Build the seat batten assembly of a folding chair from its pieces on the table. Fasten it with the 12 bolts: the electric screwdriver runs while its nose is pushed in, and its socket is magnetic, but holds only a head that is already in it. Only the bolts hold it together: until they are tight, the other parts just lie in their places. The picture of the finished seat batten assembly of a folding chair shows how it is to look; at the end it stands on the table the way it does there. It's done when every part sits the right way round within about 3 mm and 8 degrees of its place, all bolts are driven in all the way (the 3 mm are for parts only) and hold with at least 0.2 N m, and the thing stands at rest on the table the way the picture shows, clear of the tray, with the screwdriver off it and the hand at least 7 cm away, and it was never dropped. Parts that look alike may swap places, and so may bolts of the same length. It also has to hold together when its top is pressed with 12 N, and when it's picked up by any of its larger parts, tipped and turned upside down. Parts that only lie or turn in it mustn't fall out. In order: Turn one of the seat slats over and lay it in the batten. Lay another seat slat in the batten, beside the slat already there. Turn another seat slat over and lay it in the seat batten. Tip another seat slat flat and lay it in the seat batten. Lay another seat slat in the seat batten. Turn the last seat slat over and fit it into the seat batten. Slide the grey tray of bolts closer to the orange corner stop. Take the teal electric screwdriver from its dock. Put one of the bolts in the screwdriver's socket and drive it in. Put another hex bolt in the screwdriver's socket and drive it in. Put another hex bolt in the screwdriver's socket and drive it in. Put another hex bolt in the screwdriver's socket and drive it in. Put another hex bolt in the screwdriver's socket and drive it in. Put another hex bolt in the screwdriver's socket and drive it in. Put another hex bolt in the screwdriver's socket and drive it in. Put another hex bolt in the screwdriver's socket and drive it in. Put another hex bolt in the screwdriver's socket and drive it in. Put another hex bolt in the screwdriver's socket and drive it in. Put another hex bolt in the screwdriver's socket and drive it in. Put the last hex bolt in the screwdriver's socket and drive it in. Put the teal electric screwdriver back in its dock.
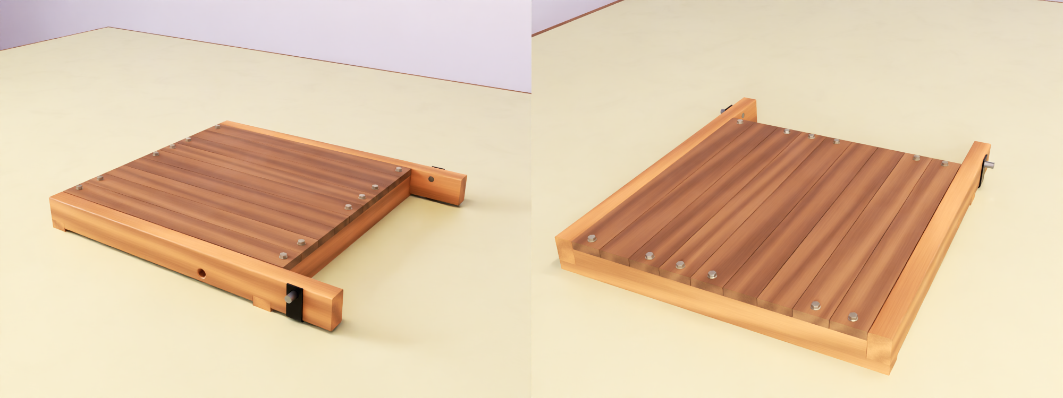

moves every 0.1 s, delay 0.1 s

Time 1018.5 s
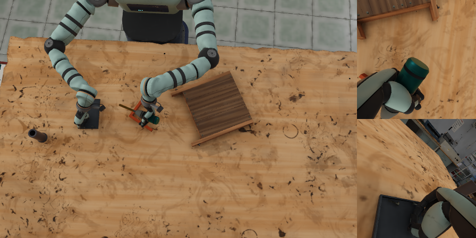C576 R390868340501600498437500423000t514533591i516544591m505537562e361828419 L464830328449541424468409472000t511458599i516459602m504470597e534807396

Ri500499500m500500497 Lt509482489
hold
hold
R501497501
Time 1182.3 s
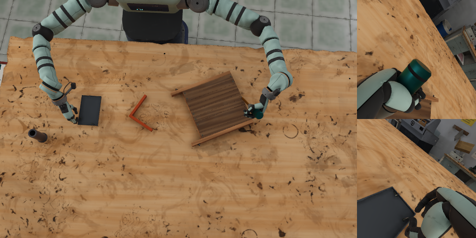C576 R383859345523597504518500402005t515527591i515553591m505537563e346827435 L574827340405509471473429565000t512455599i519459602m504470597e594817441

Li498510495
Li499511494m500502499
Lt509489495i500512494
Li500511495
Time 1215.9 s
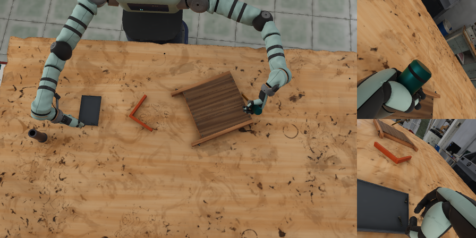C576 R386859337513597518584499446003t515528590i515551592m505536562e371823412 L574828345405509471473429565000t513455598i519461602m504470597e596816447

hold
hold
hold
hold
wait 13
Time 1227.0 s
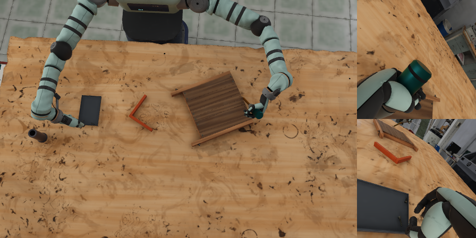C576 R386859337513597518584499446003t515528590i515551592m505536562e371823412 L575829341405509471473429565000t513455598i519461602m504470597e594818442

L498500504
L499500505i497511494
L498500504
L498499503i497510494
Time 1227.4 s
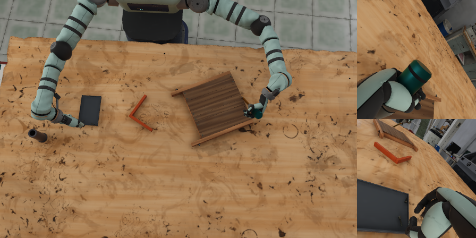C576 R386859337513597518584499446003t515528590i515551592m505536562e371823412 L575830342405509471473429565000t512455598i518461602m504470597e595819443

Lt505490495i498510495
hold
L499498502
hold
hold
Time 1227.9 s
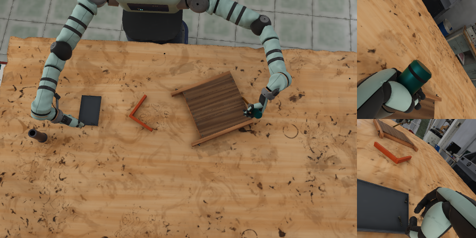C576 R386859337513597518584499446003t515528590i515551592m505536562e371823412 L574831342405509471473429565000t512455598i518461602m504470597e595819443

hold
hold
hold
hold
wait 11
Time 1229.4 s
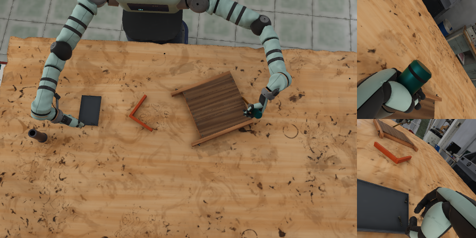C576 R386859337513597518584499446003t515528590i515551592m505536562e371823412 L574831342405509471473429565000t512455598i518461602m504470597e595819443

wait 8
Lt506490496
hold
Lt506490495
hold
hold
hold
hold
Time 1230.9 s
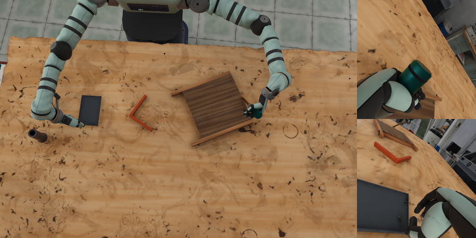C576 R386859337513597518584499446003t515528590i515551592m505536562e371823412 L574831342405509471473429565000t512455598i518460602m504470597e595819443

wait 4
L499496502
L499493500
L500491498
L501490497
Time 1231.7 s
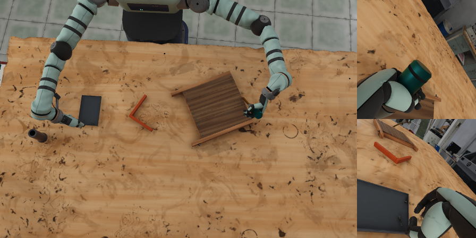C576 R386859337513597518584499446003t515528590i515551592m505536562e371823412 L575829341405509471473429565000t512455598i518460602m504470597e594818442

L503491498
L501494500
hold
L499497502
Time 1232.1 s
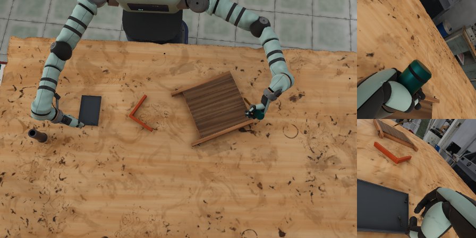C576 R386859337513597518584499446003t515528590i515551592m505536562e371823412 L576828340405509471473429565000t512455598i518460602m504470597e593818440

hold
hold
hold
hold
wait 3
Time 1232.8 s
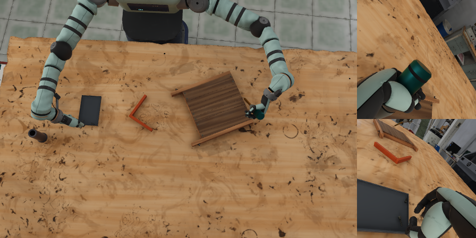C576 R386859337513597518584499446003t515528590i515551592m505536562e371823412 L576828340405509471473429565000t512455598i518460602m504470597e593818440

hold
hold
hold
hold
Lm500502499
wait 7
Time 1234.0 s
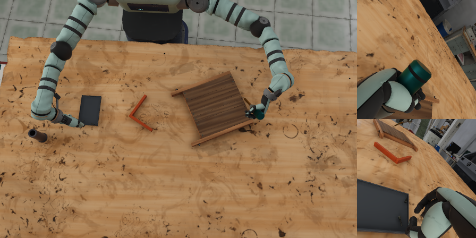C576 R386859337513597518584499446003t515528590i515551592m505536562e371823412 L576828340405509471473429565000t512455598i518460602m504470597e593818440

hold
hold
hold
hold
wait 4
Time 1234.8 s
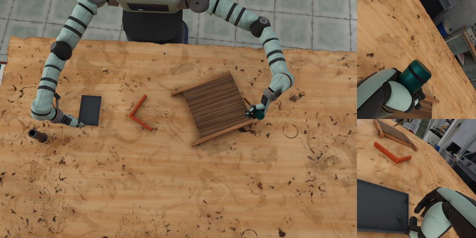C576 R386859337513597518584499446003t515528590i515551592m505536562e371823412 L576828340405509471473429565000t512455598i518460602m504470597e593818440

hold
hold
hold
hold
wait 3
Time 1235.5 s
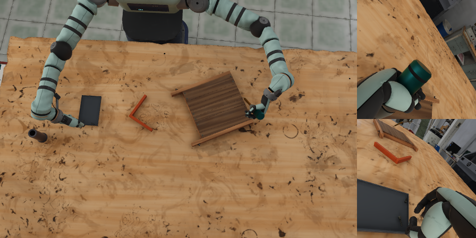C576 R386859337513597518584499446003t515528590i515551592m505536562e371823412 L576828340405509471473429565000t512455598i518460602m504470597e593818440

hold
hold
hold
hold
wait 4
